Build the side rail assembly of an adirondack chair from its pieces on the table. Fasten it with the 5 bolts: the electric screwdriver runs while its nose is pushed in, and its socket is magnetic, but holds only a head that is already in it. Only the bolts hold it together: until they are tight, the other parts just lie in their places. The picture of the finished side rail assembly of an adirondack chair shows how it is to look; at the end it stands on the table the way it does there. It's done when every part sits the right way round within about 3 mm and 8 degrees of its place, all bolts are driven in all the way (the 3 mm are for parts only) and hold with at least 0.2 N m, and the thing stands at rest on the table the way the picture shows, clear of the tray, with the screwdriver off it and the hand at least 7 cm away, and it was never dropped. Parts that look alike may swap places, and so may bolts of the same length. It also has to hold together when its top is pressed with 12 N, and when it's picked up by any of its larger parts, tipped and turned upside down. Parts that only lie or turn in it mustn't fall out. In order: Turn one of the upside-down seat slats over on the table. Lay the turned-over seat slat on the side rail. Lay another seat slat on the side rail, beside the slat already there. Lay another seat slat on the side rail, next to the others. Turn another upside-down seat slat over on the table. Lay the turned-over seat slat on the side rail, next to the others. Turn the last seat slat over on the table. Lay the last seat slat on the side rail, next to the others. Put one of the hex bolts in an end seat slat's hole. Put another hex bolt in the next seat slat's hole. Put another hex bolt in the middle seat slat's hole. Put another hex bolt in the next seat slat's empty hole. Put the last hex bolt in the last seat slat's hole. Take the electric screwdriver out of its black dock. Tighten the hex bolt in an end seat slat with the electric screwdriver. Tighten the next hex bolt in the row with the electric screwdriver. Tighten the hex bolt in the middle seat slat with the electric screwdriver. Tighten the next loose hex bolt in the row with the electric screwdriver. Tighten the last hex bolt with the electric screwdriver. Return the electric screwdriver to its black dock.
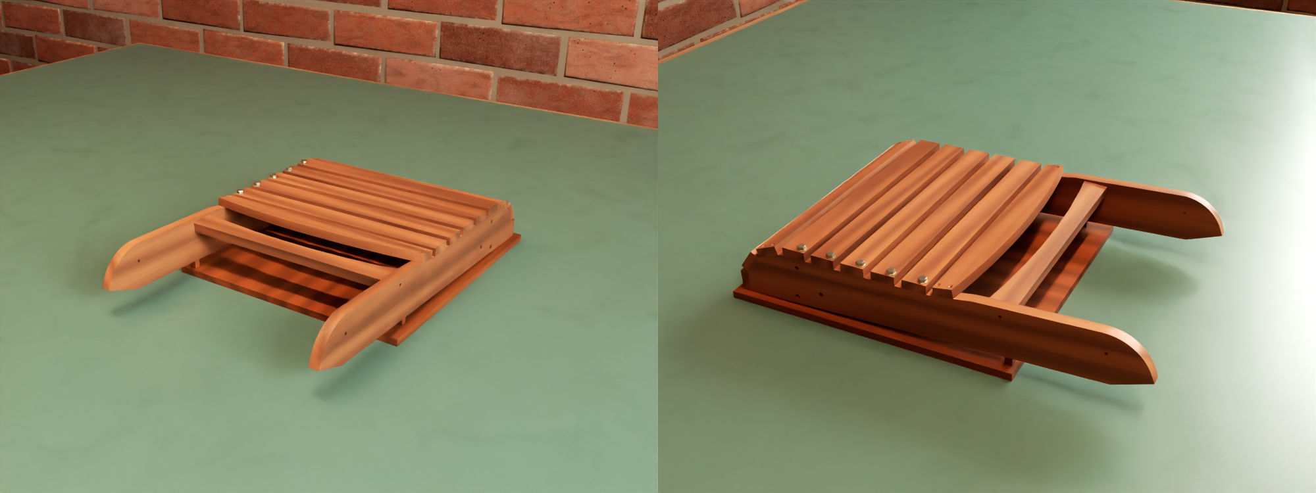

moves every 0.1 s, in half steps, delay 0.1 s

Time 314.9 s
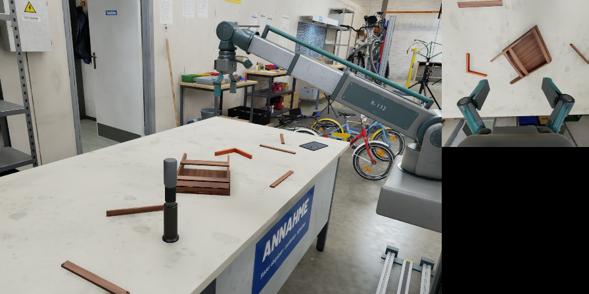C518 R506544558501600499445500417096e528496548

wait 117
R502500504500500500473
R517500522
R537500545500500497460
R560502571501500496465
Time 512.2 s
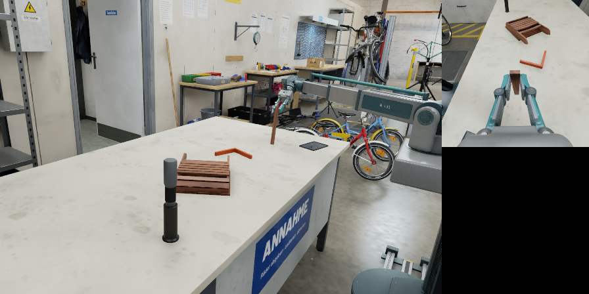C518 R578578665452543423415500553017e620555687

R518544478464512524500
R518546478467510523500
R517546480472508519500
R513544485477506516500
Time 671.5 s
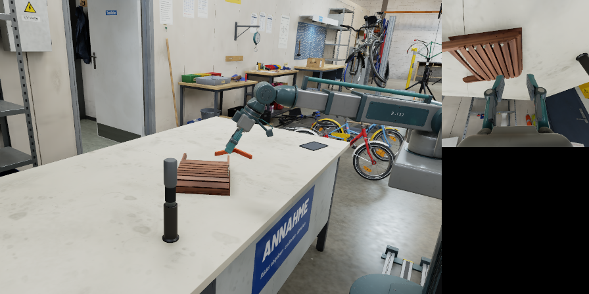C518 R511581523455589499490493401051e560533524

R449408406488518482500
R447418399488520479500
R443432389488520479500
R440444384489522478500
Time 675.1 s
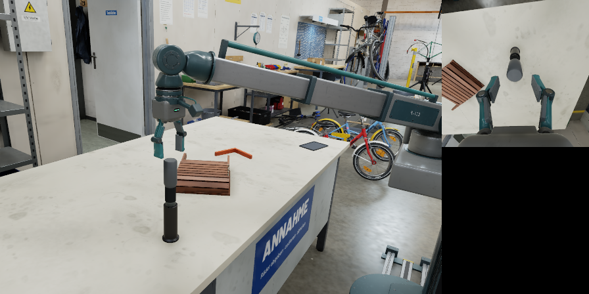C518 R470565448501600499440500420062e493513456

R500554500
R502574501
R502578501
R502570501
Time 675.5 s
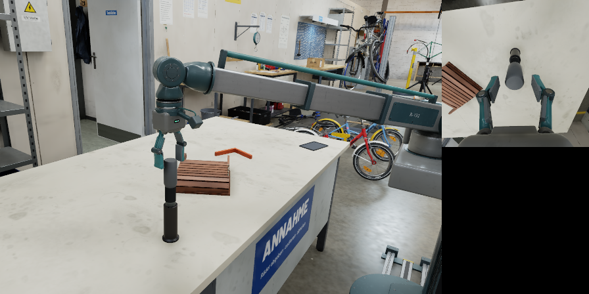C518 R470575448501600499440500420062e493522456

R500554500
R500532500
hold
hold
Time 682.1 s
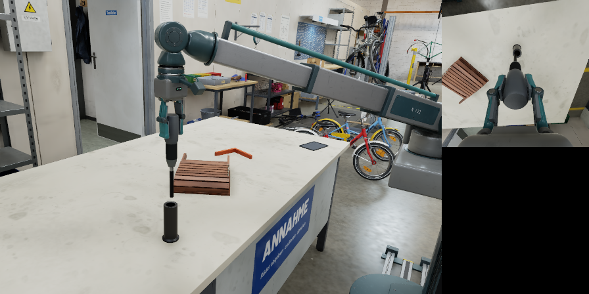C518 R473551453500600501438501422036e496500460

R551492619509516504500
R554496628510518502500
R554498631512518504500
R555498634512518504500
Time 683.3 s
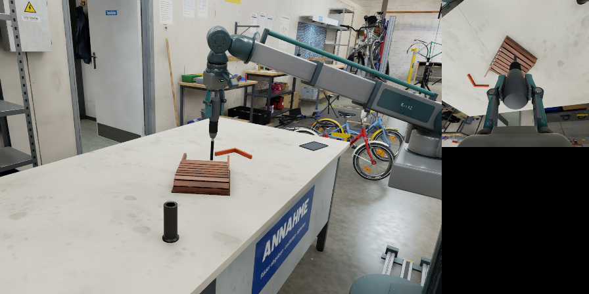C518 R500551517499598519418510444036e525502509

R554516631512516501500
R552530627510514502500
R547544614509512501500
R539556591507510500500
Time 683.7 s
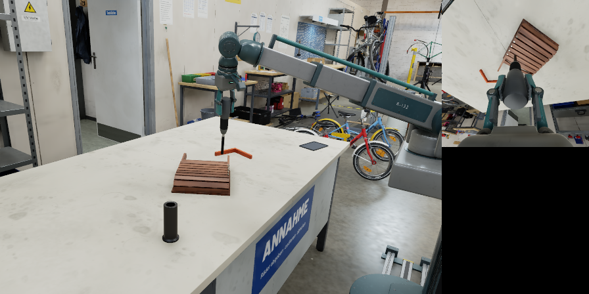C518 R508556539500597524413512452036e533507525

R525560562
R514556532
R505544513
R502524504
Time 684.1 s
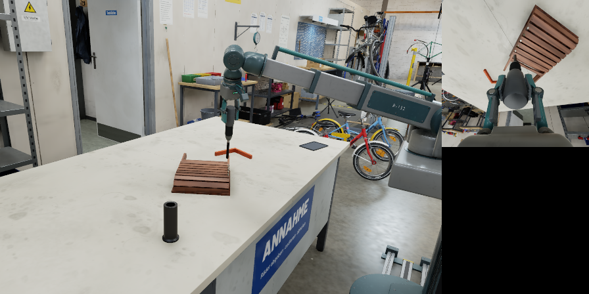C518 R512565546501597526412513454036e536516531

hold
hold
hold
hold
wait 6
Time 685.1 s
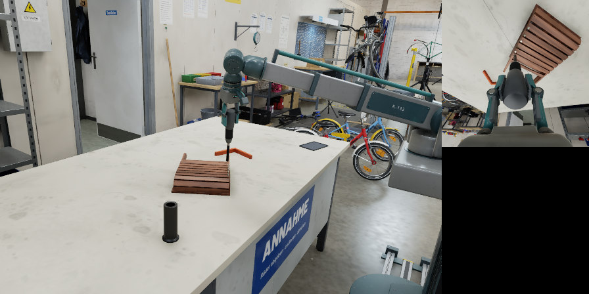C518 R512566546501597526412513454036e536517531

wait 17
R501498498501492498500
R501496496501482496500
R502498494501474491500
R503500492500468490500
R503502492500466490500
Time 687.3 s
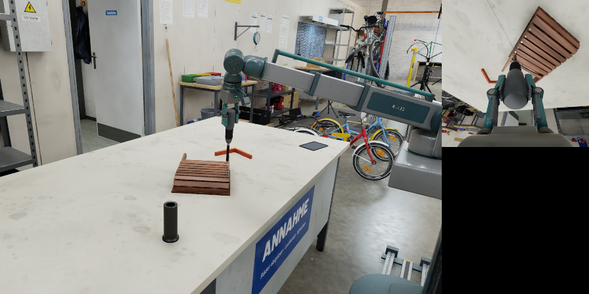C518 R512566546501596526417515446036e536518530

R503504492500466490500
R505506493500468490500
R505508493500470490500
R503510495500478493500
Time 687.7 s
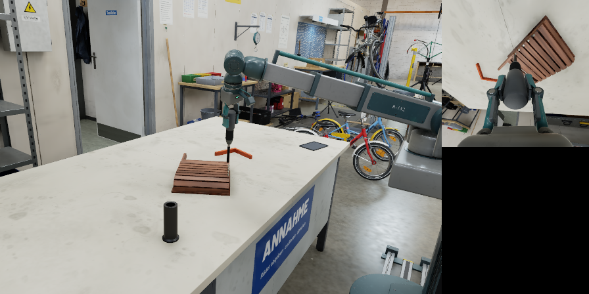C518 R512568545501597526430520431036e537519529

R502508497
R501506498
R500504500
R500504500
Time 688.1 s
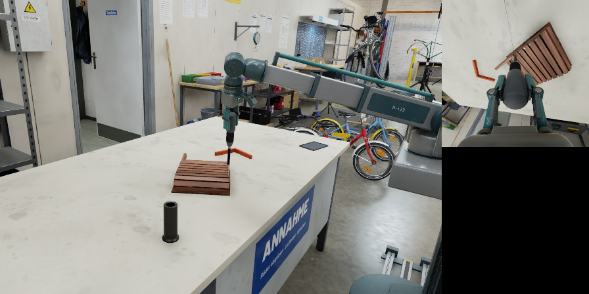C518 R513569544502596526436521426036e537520529

R500502503
R501500508497500500500
R500496514494500501500
R500494524487500501500
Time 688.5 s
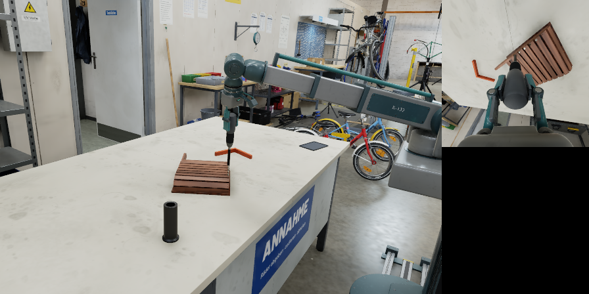C518 R513570545501597526436521426036e537520531

R500494534483500500500
R500494542477500501500
R501494547474500502500
R501498544476500500500
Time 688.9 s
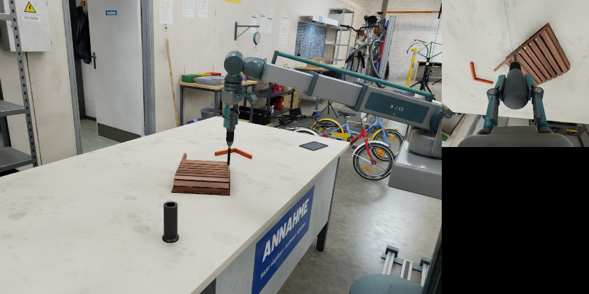C518 R513569550501599514436512424036e537518542

R500500542477500501500
R500502532483500500500
R500502524487500501500
R500500514492508501500
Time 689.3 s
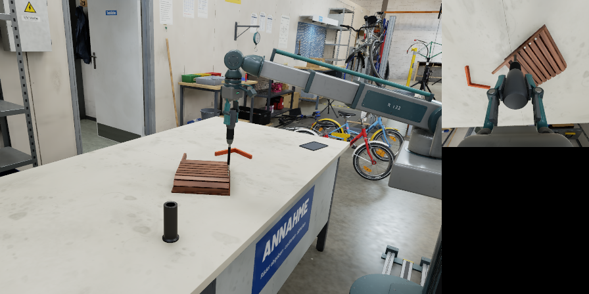C518 R513568556501600502436503423036e537517551

R501500506497522500500
R502500501500534500500
R503498500500542500500
R503498502500542500500
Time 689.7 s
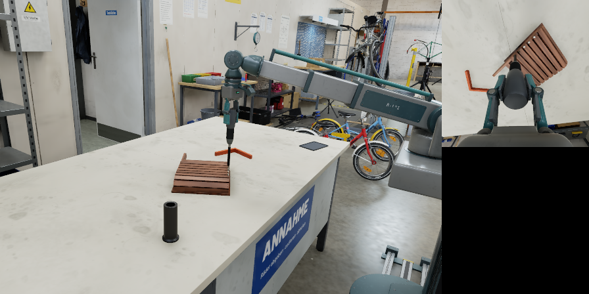C518 R513568558501600499427500432036e537517555

R500498503500538500500
R498498503500530500500
R497498500500522500500
R497498500500514500500
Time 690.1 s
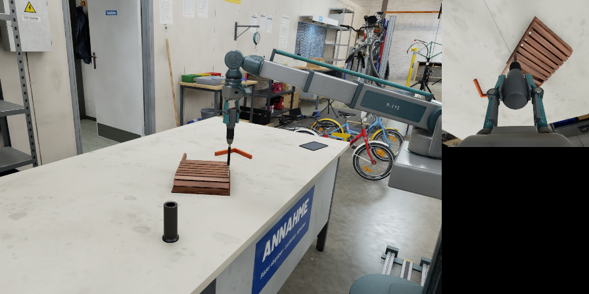C518 R513568558500600498414499448036e537517555

R500498497
R501500498
hold
hold
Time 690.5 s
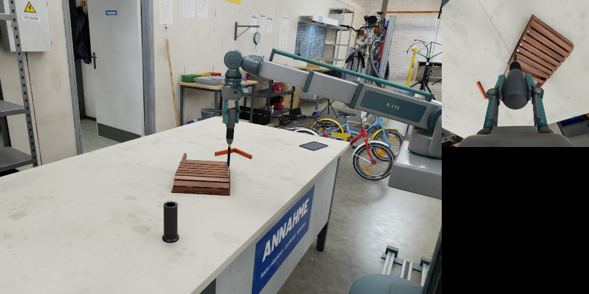C518 R513568558501600498412500452036e537517555

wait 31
R500502500
R502504501
R502506501
R500508500
R500510500
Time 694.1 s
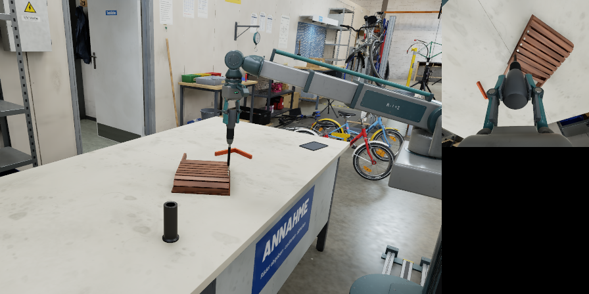C518 R513569558500600498412499452036e538518555

R500510500
R500510500
hold
hold
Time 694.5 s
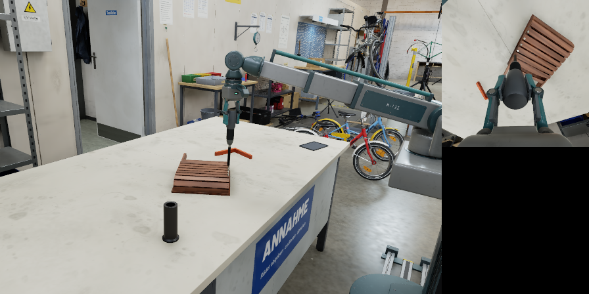C518 R513569558500600498412499452036e538518555

R499508502
hold
hold
hold
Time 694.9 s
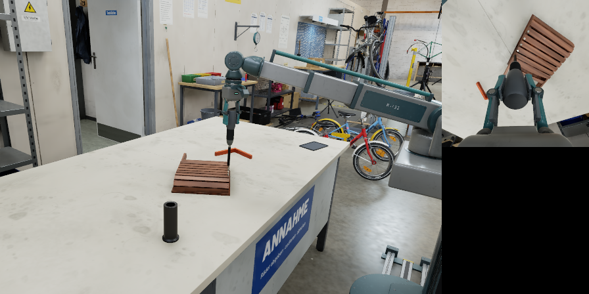C518 R513569558500600498412499452036e537518555

R500508500
hold
hold
R500508500
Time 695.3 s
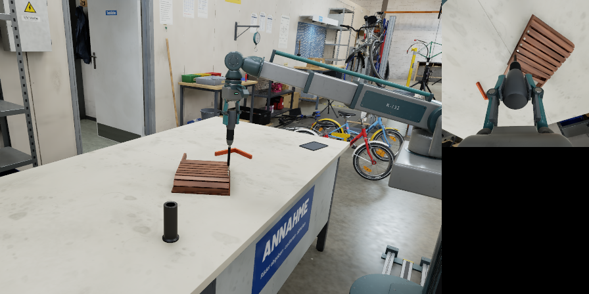C518 R513570558500600498412499452036e538518555

hold
R500508500
hold
hold
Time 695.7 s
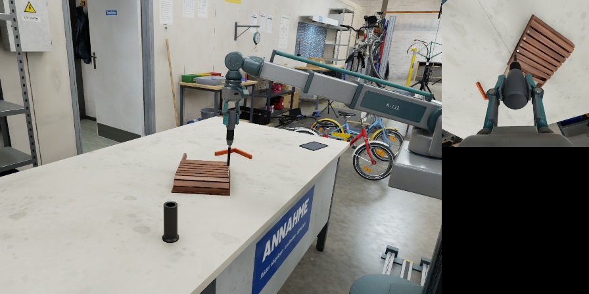C518 R513570558500600498412499452036e538519555

hold
R500508500
hold
hold
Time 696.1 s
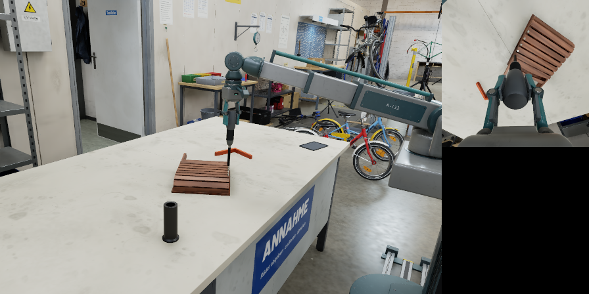C518 R513570558500600498412499452036e538519555

hold
R500508500
hold
hold
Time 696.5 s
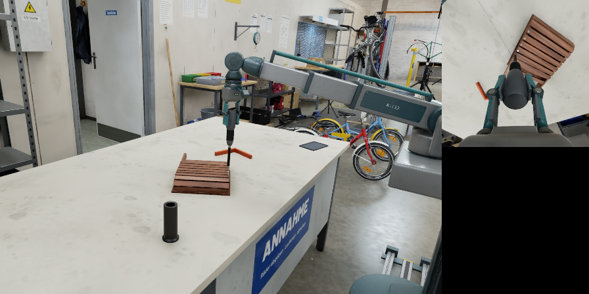C518 R513570558500600498412499452036e538519555

R499508502
hold
hold
R500508500
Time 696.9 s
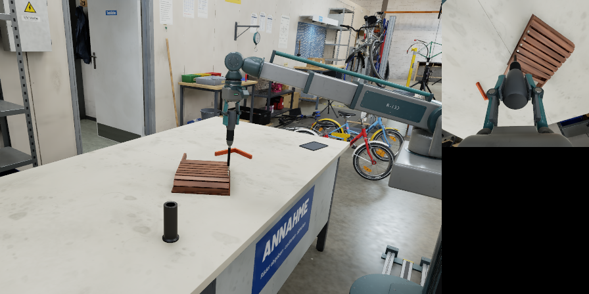C518 R513570558500600498412499452036e537519555

hold
R500508500
hold
hold
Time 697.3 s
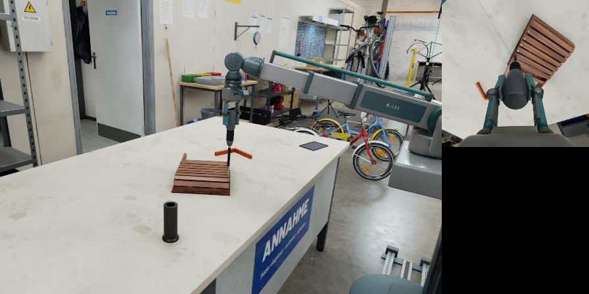C518 R513570558500600498412499452036e538519555

hold
R500508500
hold
hold
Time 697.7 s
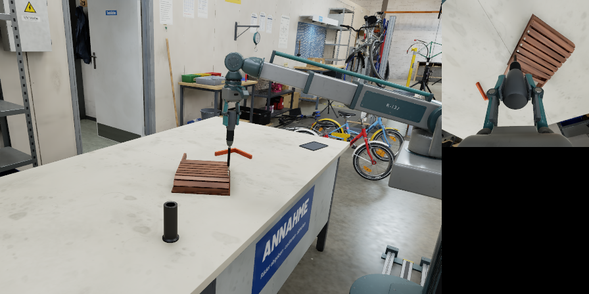C518 R513570558500600498412499452036e538519555

hold
R500508500
hold
hold
